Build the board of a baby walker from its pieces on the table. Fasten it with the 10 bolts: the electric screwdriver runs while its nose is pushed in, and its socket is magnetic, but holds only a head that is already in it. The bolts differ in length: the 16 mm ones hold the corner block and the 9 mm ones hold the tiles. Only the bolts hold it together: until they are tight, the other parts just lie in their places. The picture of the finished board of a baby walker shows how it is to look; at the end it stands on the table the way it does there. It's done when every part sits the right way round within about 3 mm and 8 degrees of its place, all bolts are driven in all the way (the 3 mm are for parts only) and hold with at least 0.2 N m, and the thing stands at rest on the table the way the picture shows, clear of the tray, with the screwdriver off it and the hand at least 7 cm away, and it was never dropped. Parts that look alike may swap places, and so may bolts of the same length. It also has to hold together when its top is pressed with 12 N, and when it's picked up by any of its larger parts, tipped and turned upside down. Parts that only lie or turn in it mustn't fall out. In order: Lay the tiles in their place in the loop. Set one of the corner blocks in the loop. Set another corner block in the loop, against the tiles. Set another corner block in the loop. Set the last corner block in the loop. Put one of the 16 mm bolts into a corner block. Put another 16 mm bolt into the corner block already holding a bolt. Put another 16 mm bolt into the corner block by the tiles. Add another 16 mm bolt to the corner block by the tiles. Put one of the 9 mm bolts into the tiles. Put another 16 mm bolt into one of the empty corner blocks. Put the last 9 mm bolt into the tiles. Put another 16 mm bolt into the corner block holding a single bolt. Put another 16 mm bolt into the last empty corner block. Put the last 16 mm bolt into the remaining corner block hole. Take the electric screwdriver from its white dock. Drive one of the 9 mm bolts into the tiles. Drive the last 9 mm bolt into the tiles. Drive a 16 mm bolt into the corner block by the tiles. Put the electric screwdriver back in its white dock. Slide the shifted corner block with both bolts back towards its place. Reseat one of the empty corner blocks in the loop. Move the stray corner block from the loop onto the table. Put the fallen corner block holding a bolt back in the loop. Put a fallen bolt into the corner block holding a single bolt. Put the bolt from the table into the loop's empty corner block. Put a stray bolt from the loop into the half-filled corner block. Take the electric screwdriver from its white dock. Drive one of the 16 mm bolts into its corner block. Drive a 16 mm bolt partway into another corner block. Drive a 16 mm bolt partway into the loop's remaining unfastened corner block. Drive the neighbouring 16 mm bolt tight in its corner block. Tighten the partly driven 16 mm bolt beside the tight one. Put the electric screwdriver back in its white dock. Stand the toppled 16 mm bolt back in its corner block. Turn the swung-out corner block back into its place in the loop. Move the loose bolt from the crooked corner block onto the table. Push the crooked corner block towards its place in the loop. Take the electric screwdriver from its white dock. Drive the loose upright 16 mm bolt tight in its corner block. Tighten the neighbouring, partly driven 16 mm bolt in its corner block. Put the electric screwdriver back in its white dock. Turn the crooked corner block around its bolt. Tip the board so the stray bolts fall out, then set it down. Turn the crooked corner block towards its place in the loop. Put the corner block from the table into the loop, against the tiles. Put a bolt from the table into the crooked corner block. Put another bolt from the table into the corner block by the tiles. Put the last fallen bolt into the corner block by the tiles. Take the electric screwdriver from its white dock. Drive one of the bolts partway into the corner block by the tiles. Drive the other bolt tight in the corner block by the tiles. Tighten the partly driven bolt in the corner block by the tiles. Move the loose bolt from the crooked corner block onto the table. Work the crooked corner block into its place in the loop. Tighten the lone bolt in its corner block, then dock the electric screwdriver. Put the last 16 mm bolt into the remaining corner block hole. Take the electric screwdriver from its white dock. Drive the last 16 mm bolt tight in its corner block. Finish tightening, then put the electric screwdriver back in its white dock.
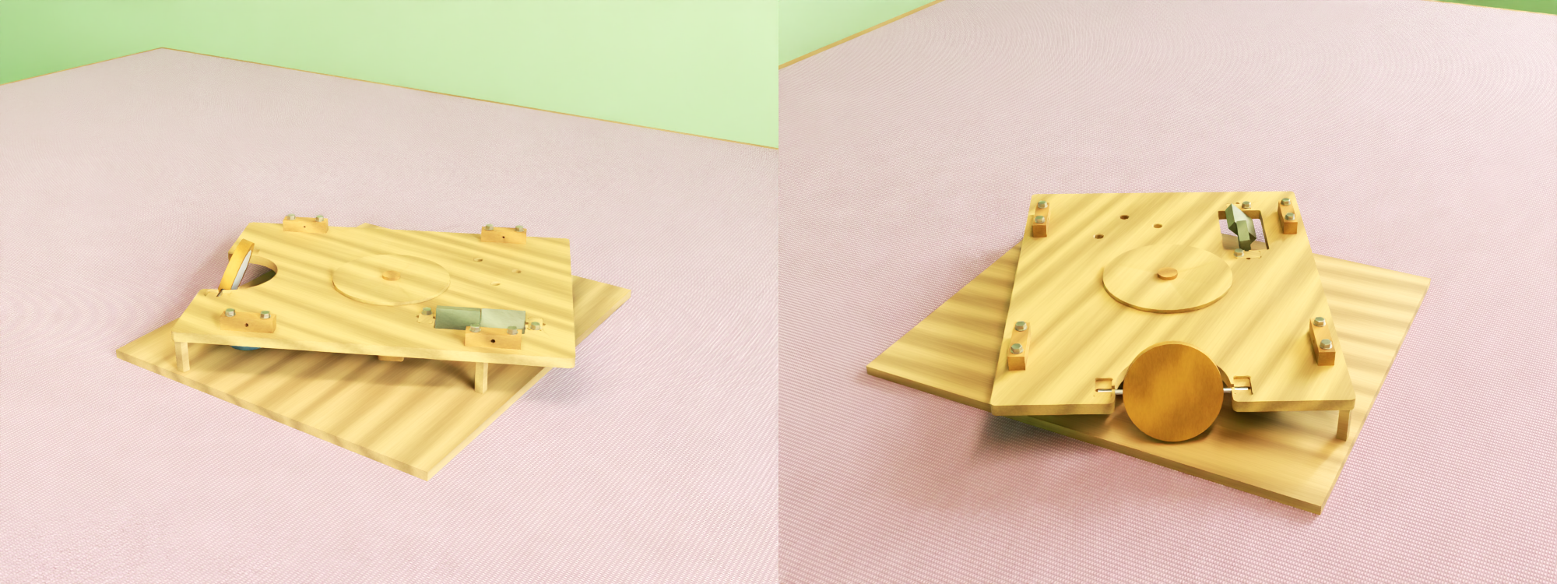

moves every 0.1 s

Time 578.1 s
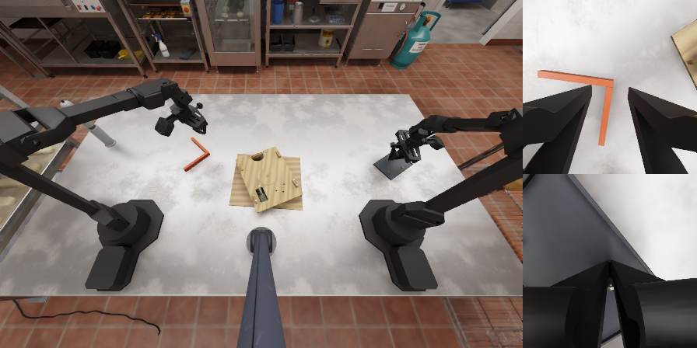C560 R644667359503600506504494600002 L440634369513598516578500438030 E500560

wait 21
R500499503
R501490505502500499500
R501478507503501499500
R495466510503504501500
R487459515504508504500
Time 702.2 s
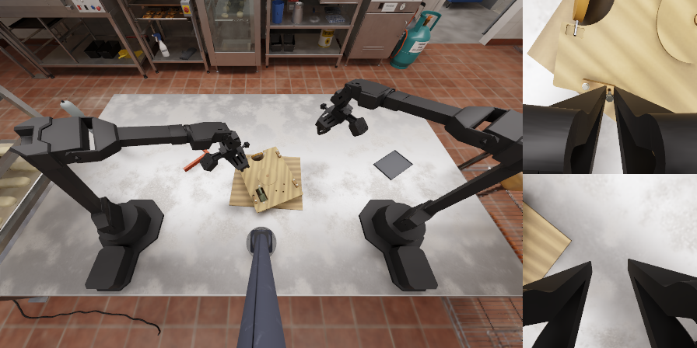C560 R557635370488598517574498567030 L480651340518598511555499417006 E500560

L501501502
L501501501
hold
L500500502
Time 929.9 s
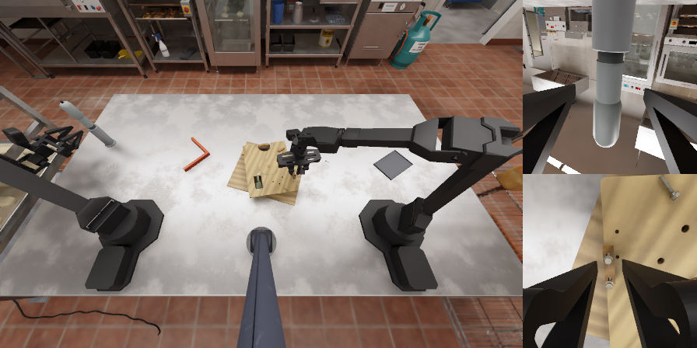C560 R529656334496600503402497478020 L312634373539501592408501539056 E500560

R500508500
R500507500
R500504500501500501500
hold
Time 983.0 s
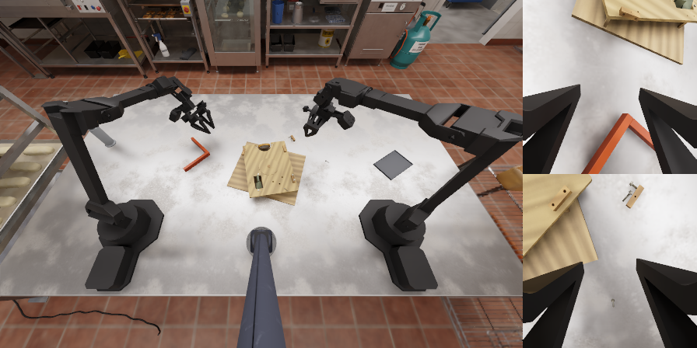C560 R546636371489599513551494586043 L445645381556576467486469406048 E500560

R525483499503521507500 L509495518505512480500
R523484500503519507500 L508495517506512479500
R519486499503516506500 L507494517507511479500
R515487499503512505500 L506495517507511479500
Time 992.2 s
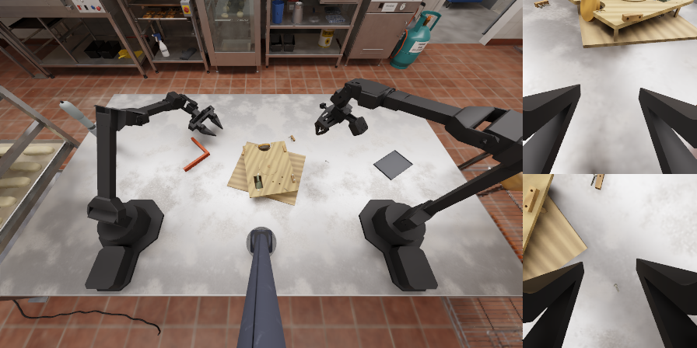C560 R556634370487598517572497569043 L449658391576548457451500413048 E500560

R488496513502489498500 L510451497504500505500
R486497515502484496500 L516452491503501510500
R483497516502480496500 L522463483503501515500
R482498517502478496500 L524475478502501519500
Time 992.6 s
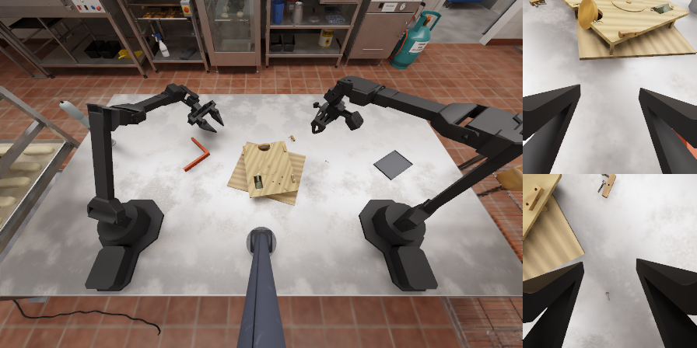C560 R552636374489598515558494581043 L453650388570557456452491413048 E500560

R482499518501478496500 L524482476503499521500
R482500518501478496500 L522486477505498521500
R483501518501478496500 L521488479506497521500
R482501518502477496500 L520487480508497520500
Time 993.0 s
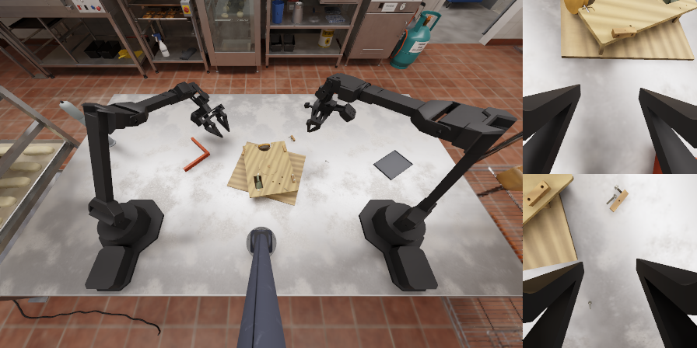C560 R548638379491599512535492593043 L460650380554573457458479412048 E500560

R482502518502477496500 L520485481509496520500
R483502517501477496500 L521483481511495519500
R483503516501478496500 L521481481513495518500
R484503515501478497500 L520480481515494516500
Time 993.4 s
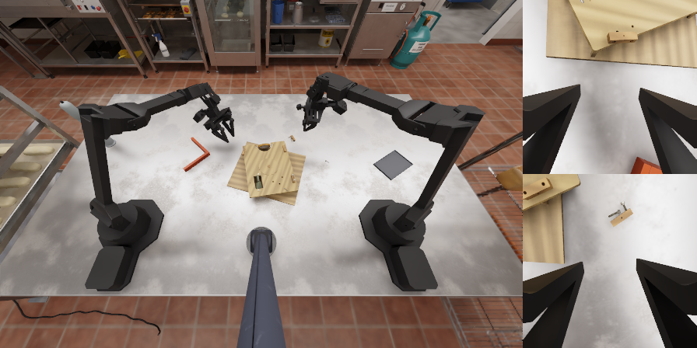C560 R543642384494599509509491599043 L466650373537587466469477408048 E500560

R483503515501477497500 L519478482516493515500
R483504514501477497500 L519476483518492512500
R483505514500477497500 L519474484519492510500
R484508513500478497500 L518474486519493507500
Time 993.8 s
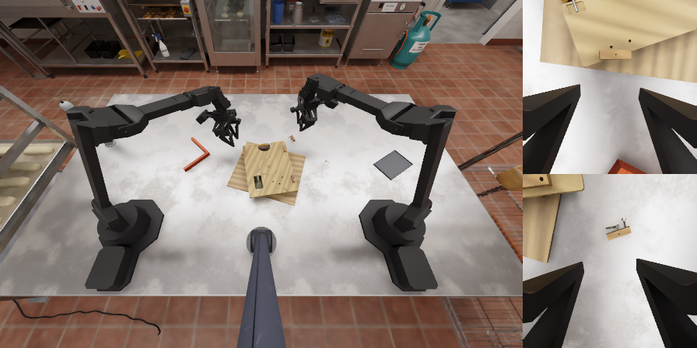C560 R539646388496600507482493598043 L472648367523596483482487403048 E500560

R485511513500479498500 L517475488518494505500
R488518510500482498500 L514480491516495503500
R491524507500486499500 L512487494514496501500
R493524504501491500500 L509497497510497500500
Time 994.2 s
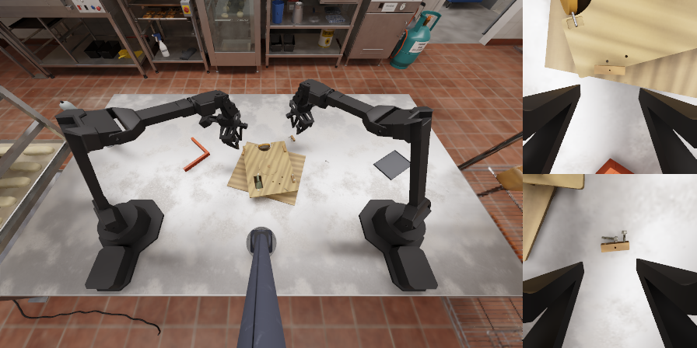C560 R536654390498600504463496593043 L476647364517598498488500401048 E500560

R494518503 L506507499505499500500
R496511501 L504507500
L502505501
hold
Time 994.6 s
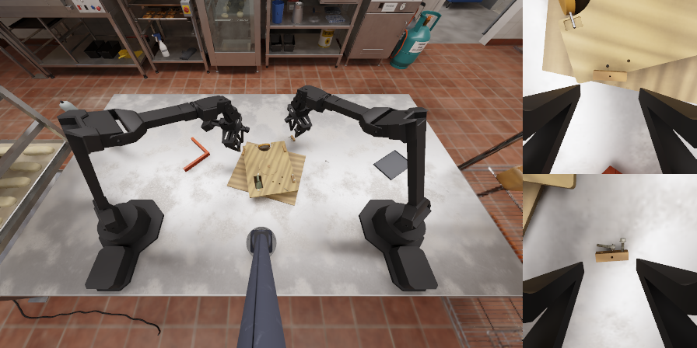C560 R535659390497600505461495592043 L477650363517599500488502401048 E500560

hold
hold
hold
hold
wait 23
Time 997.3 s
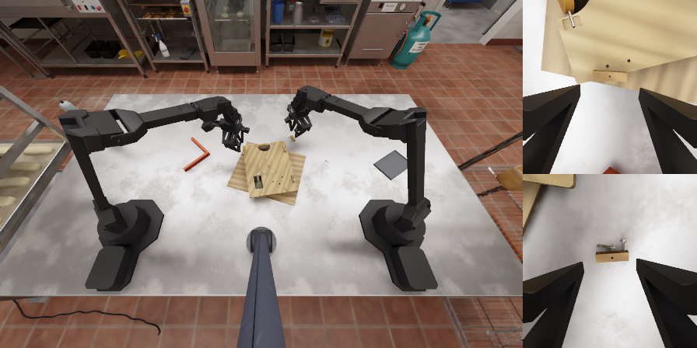C560 R535659390498600504461495592043 L477650363517599500488502401048 E500560

R498497501501499500506 L502496501501500499503
R498499501 L503492501502500497500
R498502501501499501497 L504488502502500494497
R498507503 L506491502502500491500
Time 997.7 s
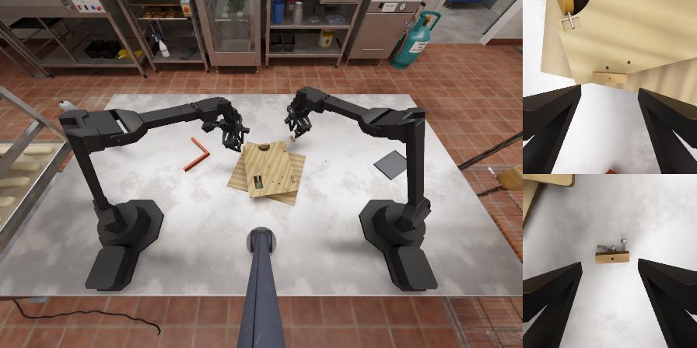C560 R535660390498600505461495592046 L478651363518598500488502401046 E500560

R498513504501500501500 L507495503501500488500
R499514504 L506502504501499489500
R499512503 L505508504500499492500
R500508503 L505509502
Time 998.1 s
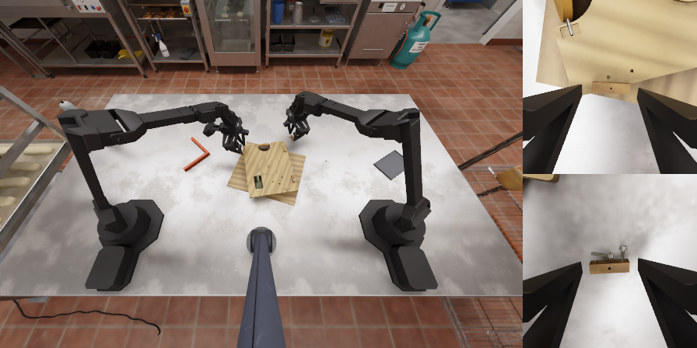C560 R535665391498600504460495592046 L479655364527596499488503401046 E500560

R500506502 L505509500
R500503502 L504507499
hold
hold
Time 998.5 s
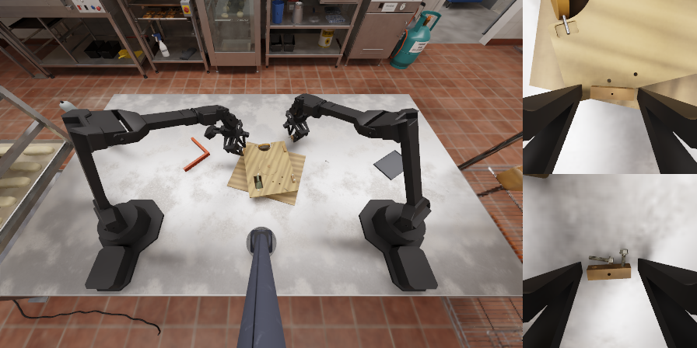C560 R535667391498600504460495592046 L479658364527596499489502401046 E500560

R500497502501500501460 L503496499500500498460
R500496502501500501460 L503496499500500498460
R500496502501500501460 L503496499501500499460
R500496502501500501466 L502496500501500499466
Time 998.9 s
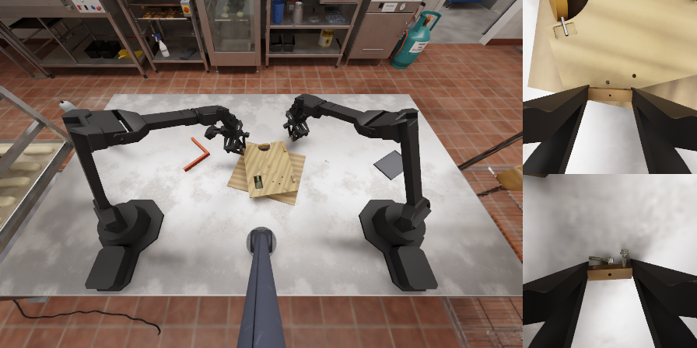C560 R535667391498600505460495592033 L480658363528596499489502401033 E500560

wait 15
L502494501
L502483503502500498500
L501471506503499497500
L495463516503497497500
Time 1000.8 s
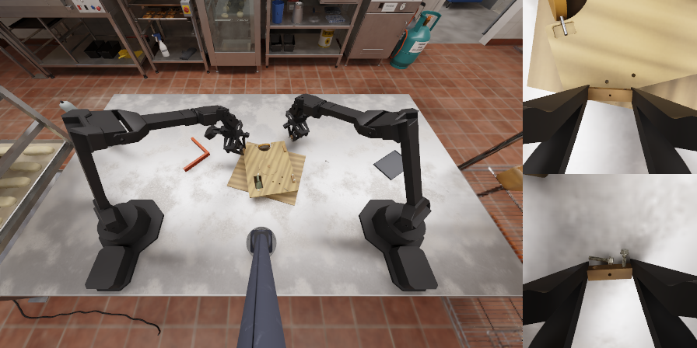C560 R535667391498600505460495592033 L479658363527596498489501401033 E500560

L487459528504493496500
L475470543504489497500
L464485552503486498500
L457493555502485498500
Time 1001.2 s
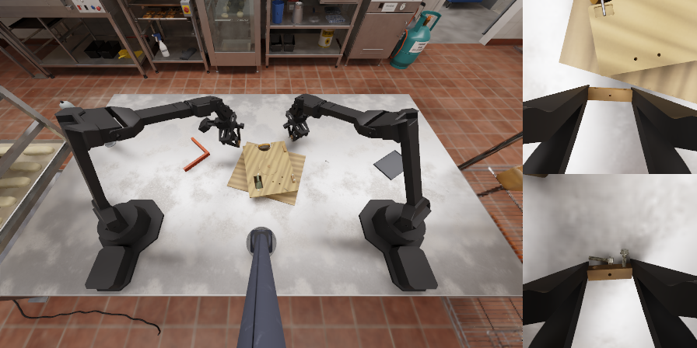C560 R535667391498600505460495592033 L473653372528596502498502400033 E500560

L455500553502485498500
L460512543501487499500
L469522532501490499500
L481526518501494499500
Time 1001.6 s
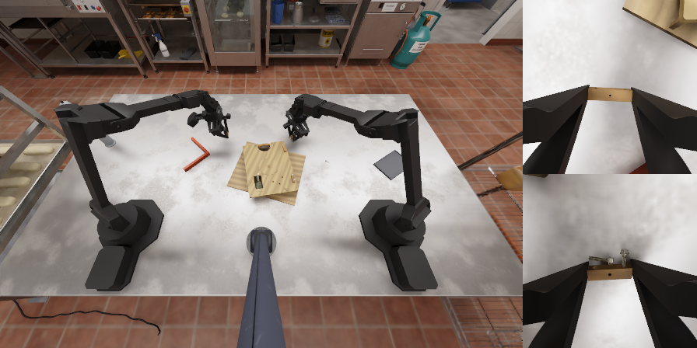C560 R535667391498600505460495592033 L458657387527596506513503401033 E500560

L491526508
L498520503
L501514502501499499500
hold
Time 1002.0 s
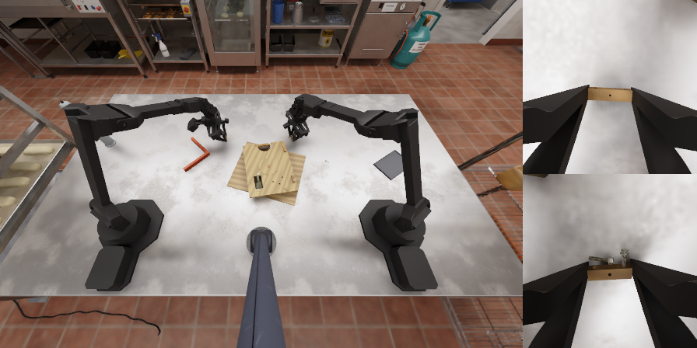C560 R535667391498600505460495592033 L456665388527596507516502401033 E500560

L502501502
hold
hold
hold
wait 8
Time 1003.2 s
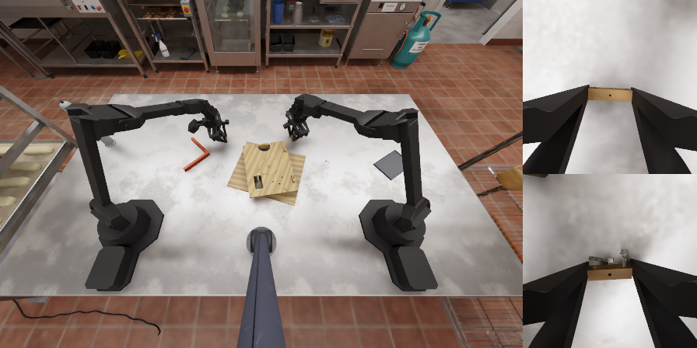C560 R535667391498600505460495592033 L456666388527596507516502401033 E500560

hold
hold
hold
hold
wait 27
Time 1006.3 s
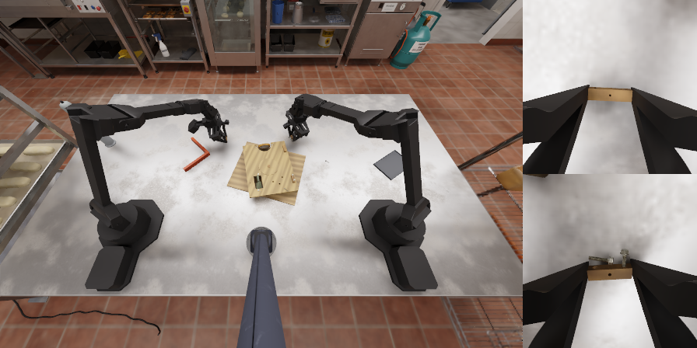C560 R535667391498600505460495592033 L456667388527596507516502401033 E500560

hold
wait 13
R500496502500500500514 L502495502501500499515
R499493502501500501511 L502493503501500499513
R497488503502500502500 L502489504502500498500
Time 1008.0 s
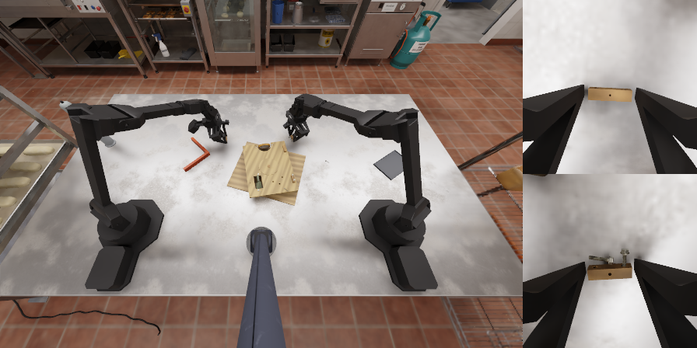C560 R535667391498600504460495592044 L456667388527596507516502401046 E500560

R496486504503500502500 L502487504503500498500
R496485504
R496483504503500503500 L503481505
R496480504503500505500 L504471506504500498500
R496478504503500506500 L502460502504497498500
R497478505502500507500 L500449498503494498500
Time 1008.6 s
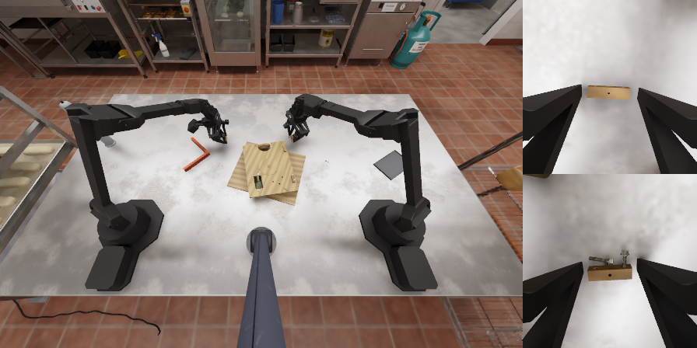C560 R535667391496600504460495591044 L455665388526596506517502401046 E500560

R498478505502500508500 L496442491502489499500
R498478505502500508500 L492444485501484500500
R498479505502501508500 L488448481500480500500
R498479505502501507500 L485453479500479501500
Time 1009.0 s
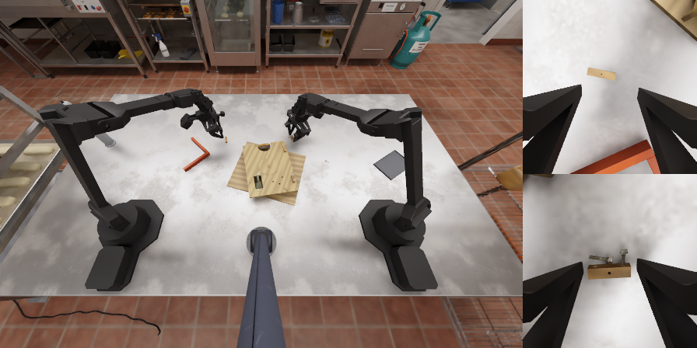C560 R535667391491600502460494592044 L453652384524597509534500406046 E500560

R498479504501501507500 L483457478500478501500
R498479504501500507500 L482460478501478501500
R498479504502500508500 L482462478501478500500
R499479504502500507500 L481464479501478500500
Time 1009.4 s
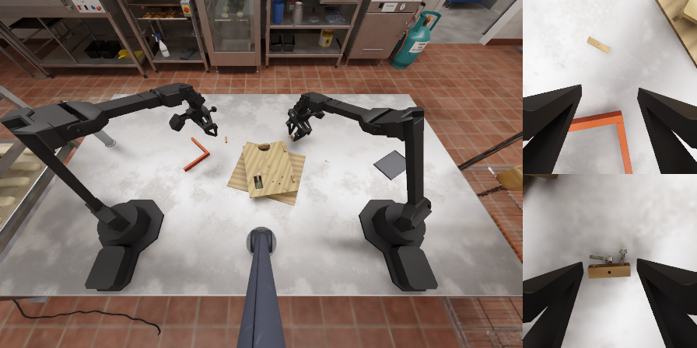C560 R535666391487599500460495592044 L447642377519598512557499418046 E500560

R498480504502501507500 L481467480502479500500
R498480505502501507500 L482470481502481500500
R498480504502501508500 L486474484502485500500
R498479504502500508500 L489479488502490499500
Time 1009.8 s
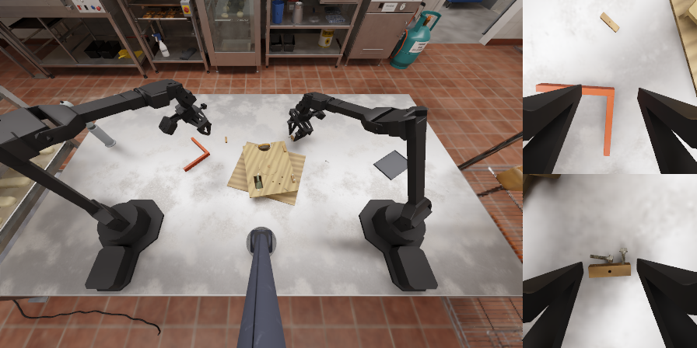C560 R535666391482598499461494592044 L441636371514598515575500434046 E500560

R498479504501500508500 L493483493502494499500
R498479505501500507500 L496487496
R499486504501501506500
R500497502499501504460
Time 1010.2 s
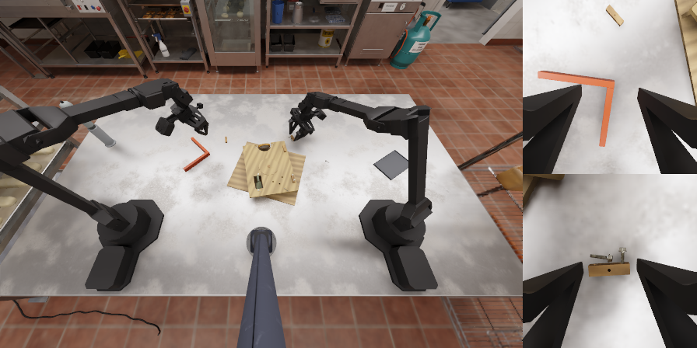C560 R535666391477597496461494592044 L440634370513598516578500437046 E500560

R500502501499501503460
R499502502500500502460
R499501501500500501464
hold
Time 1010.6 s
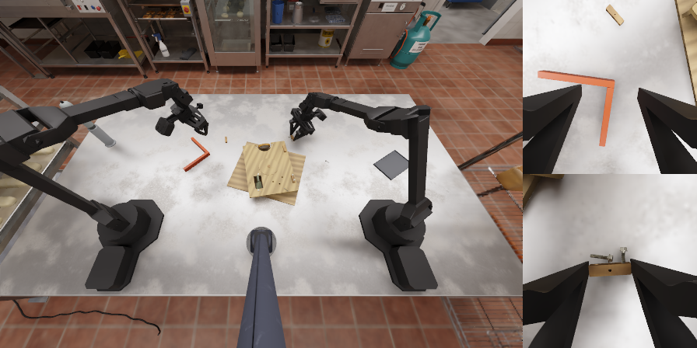C560 R535666391475597495462494592033 L440634370513598516578500437046 E500560

hold
hold
hold
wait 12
R499495502501500501500 L501489500503500499500
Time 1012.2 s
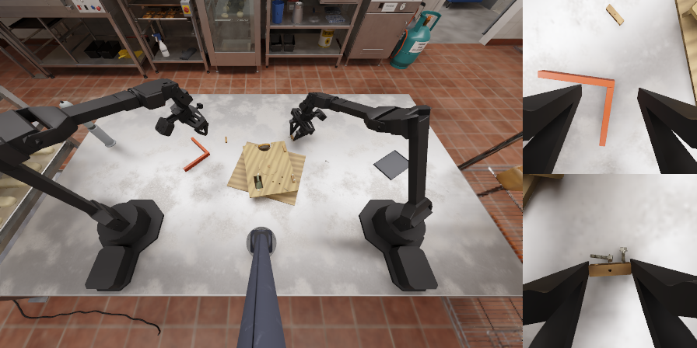C560 R535666391475597495462494592033 L440634369513598516578500437046 E500560

R497480504503500502500 L504488502504502499500
R494464505504500503500 L507489504506505500500
R490450502504498505500 L512491504507509501500
R483442498502496508500 L516492504509513503500
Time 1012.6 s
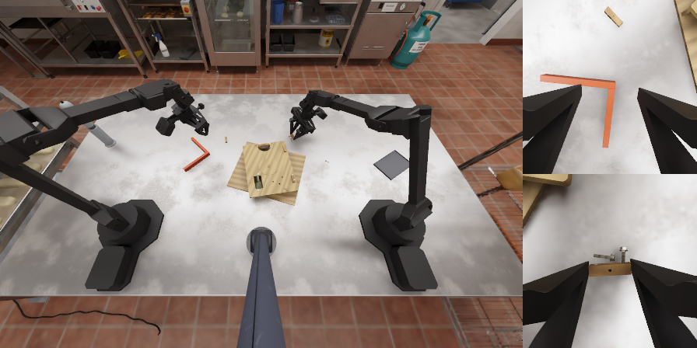C560 R535662391474596494461495592033 L441634370512598518575503433046 E500560

R472448489498492511500 L520492504511516504500
R464460480494489513500 L523493503512519505500
R459466474493488516500 L525491504513520506500
R458470472492487517500 L526490503513520506500
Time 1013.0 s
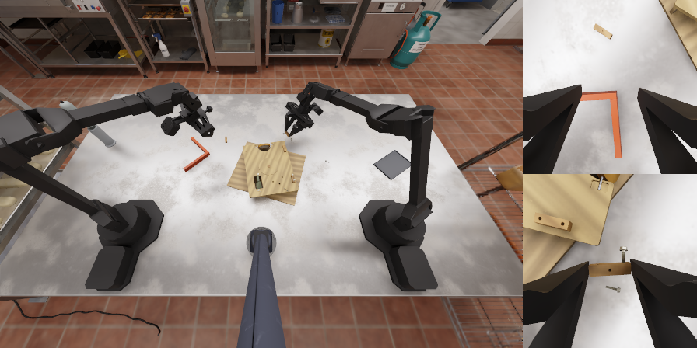C560 R525653384464592484452496587033 L447634369509596526559516421046 E500560

R459473472492487518500 L526489503513520505500
R460473473493487518500 L527489502513520505476
R462472474493487518500 L528488501514520505500
R463471474493487519500 L529487500514520505500
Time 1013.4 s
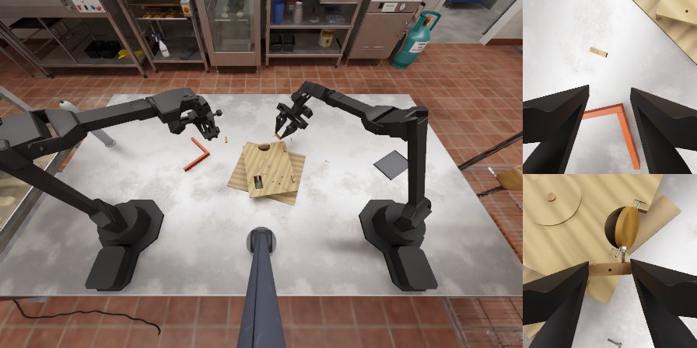C560 R514647375452582469440495580033 L454633369509593536539530413029 E500560

R464469474494487519500 L530486498514521504500
R466467476494488520500 L530486497513521504500
R468466476495488520500 L530485495513520504500
R471467477495488519500 L531485494513520504500
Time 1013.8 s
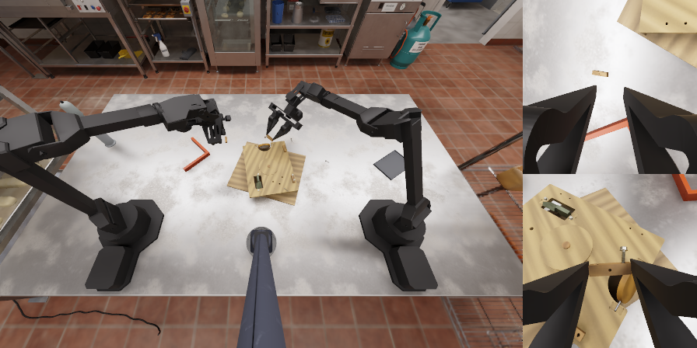C560 R505640367442569456431488571033 L462631367512589545516543411022 E500560

R474469479496489518500 L532484493514520504500
R478471481496491516500 L533483492514521504500
R482473485497493514500 L533483491514521504500
R485475488498494512500 L533482490514521504500
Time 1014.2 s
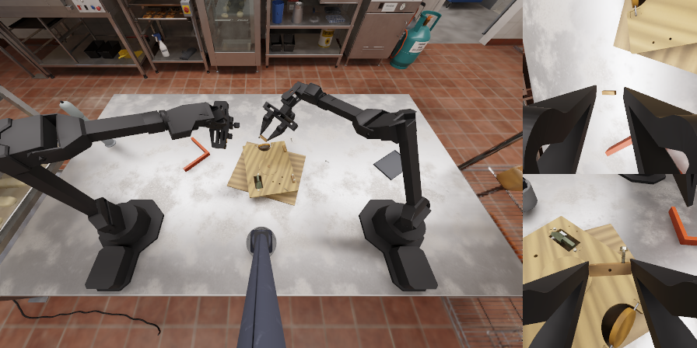C560 R498634361437557447427481565033 L472628364517583553493554416022 E500560

R488478491499495510500 L534482488514520503500
R491481494500497508500 L535482487513520503500
R493484497500498506500 L536481485513520503500
L536481484514520503500
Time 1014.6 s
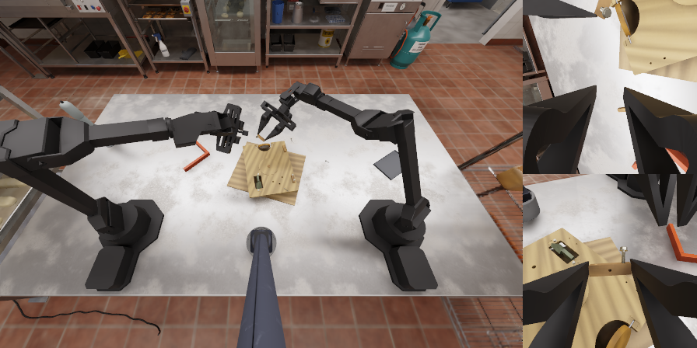C560 R496631359436552444426477563033 L481625359525577558472563428022 E500560

L535481483514520503500
L535483482514520502500
L533485484513519502500
L531488488511517501500
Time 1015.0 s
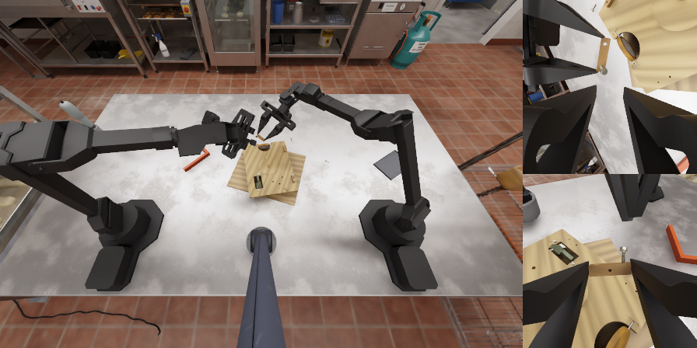C560 R496631359436552444426477563033 L491623353534571562455570445022 E500560

L528493494509513501500
L525497501507510500500
L519500506
L513499509503503498500
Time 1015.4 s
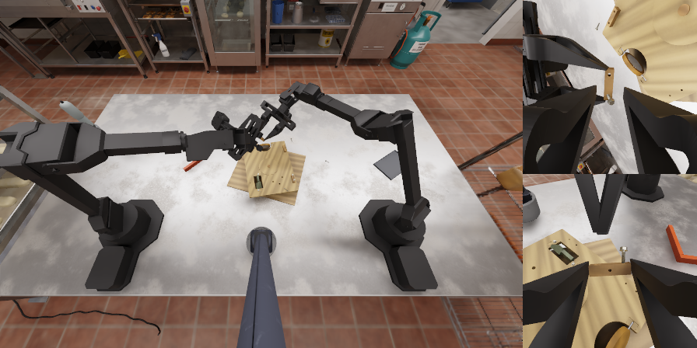C560 R496631359436552444426477563033 L497625352538568562448572454022 E500560

L508496508
L505493507
hold
hold
hold
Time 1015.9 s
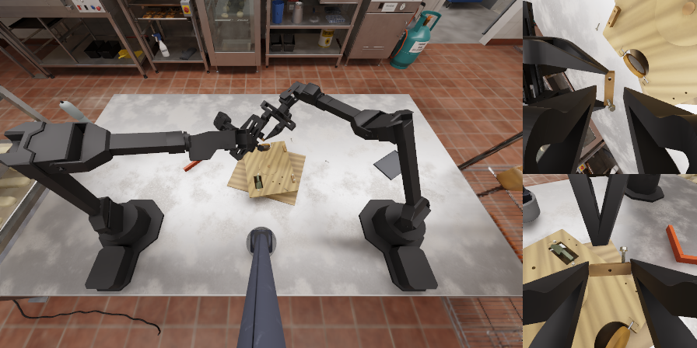C560 R496631359436552444426477563033 L498626354538568562447572454022 E500560

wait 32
R498490499
hold
hold
hold
hold
hold
L504492504501500497503
L505494507
L505496510501499497500
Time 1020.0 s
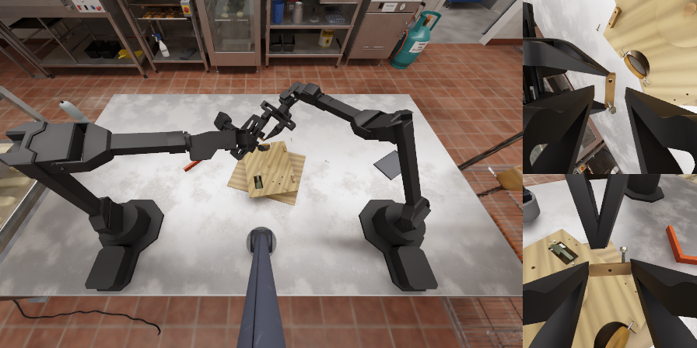C560 R496631359436552444426477563033 L498627354539568562447572454025 E500560

L505498513502499497496
L506498513
L506497512
L506495509501500497479
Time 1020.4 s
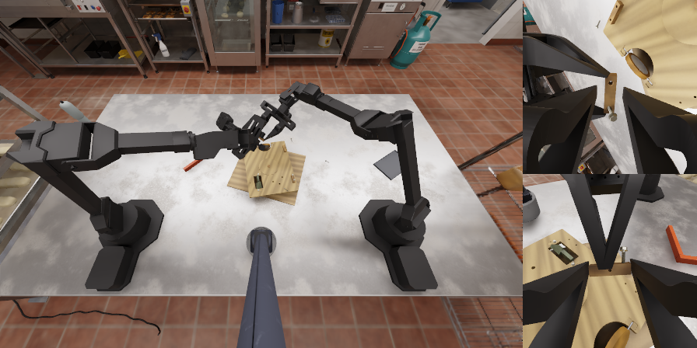C560 R496631359436552444426477563033 L499630357538568563448572454017 E500560

hold
hold
L504491503
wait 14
R497489498501500502515
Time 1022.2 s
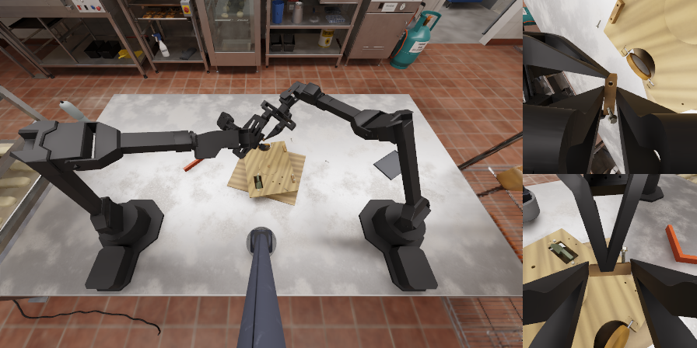C560 R496631359436552444426477563033 L499630358539567563448572454008 E500560

R498487499502500503513 L502488502
R499484500 L501486502502500497500
hold
R500483501
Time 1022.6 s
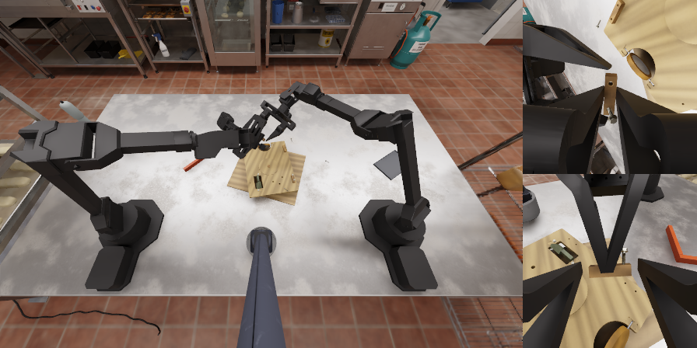C560 R496631359436552444426477563046 L499630358539567563448572454008 E500560

R503480505 L501486501
R508476509502501502500
R515469514502503500500 L501486501501500497500
R521466518502506497500 L500485500
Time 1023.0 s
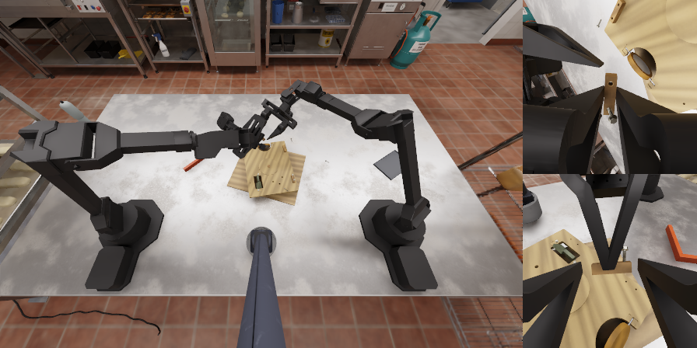C560 R498630361436552443426478564046 L499630358539567563448573455008 E500560

R523469516502509492500 L497481496
R522473512501512489500 L494476492500499496500
R519480506500513487500 L491472489498495494500
R516487502499514486500 L490472489496491492500
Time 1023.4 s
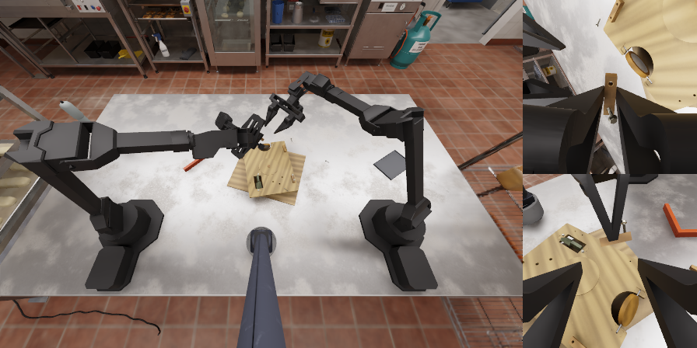C560 R505628365438559449432491573046 L498628357538568563449572453008 E500560

R516489502500515486500 L491481495493486491500
R516489502500515486500 L492489501491484490500
R517489502500516487500 L493493506490482490500
R517489503501516487500 L495494510490481489500
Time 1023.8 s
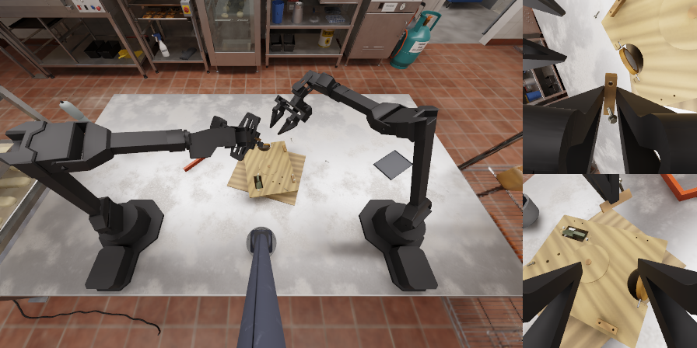C560 R510630366442569456445506583046 L495628355533571562464570439008 E500560

R519489503501517487500 L495497511490480489500
R519488503501517488500 L495500511490480490500
R520488503502517488500 L496500509490480490500
R521489504502517488500 L496500509490480490500
